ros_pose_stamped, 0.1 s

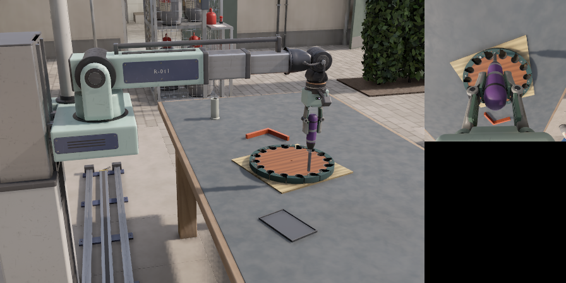R 723 -32 202, -1 0 -100, -100 1 1, 32. Base. Camera 83 -1375 728, 21 91 -37, 97 -22 -1
pose: {position: {x: 0.7231, y: -0.0323, z: 0.2022}, orientation: {x: 0.705, y: -0.709, z: -0.004, w: 0.001}}
gripper: {position: 0.0316}
base: {forward: 0.0000, left: 0.0000, turn_left: 0.000}

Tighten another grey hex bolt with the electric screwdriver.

pose: {position: {x: 0.7228, y: -0.0326, z: 0.2019}, orientation: {x: 0.705, y: -0.709, z: -0.003, w: 0.001}}
gripper: {position: 0.0218}
base: {forward: 0.0000, left: 0.0002, turn_left: 0.000}
